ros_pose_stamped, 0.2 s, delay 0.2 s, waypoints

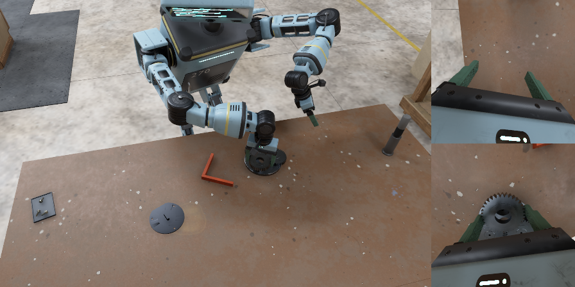R 596 -28 65, -1 0 -100, -69 -72 1, 87. L 520 294 115, 27 43 -86, 85 -53 1, 101. Base. Camera 1276 -578 1078, -61 31 -73, 47 88 -1
right_pose: {position: {x: 0.5955, y: -0.0276, z: 0.0650}, orientation: {x: 0.927, y: -0.374, z: -0.002, w: 0.002}}
right_gripper: {position: 0.0873}
left_pose: {position: {x: 0.5201, y: 0.2939, z: 0.1148}, orientation: {x: -0.842, y: -0.471, z: -0.232, w: 0.124}}
left_gripper: {position: 0.1013}
base: {forward: 0.0000, left: 0.0000, turn_left: 0.000}

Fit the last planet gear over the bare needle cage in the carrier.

right_pose: {position: {x: 0.5965, y: -0.0277, z: 0.0640}, orientation: {x: 0.929, y: -0.369, z: -0.002, w: 0.001}}
right_gripper: {position: 0.0756}
left_pose: {position: {x: 0.5198, y: 0.2937, z: 0.1151}, orientation: {x: -0.843, y: -0.473, z: -0.227, w: 0.122}}
base: {forward: 0.0000, left: -0.0004, turn_left: 0.000}
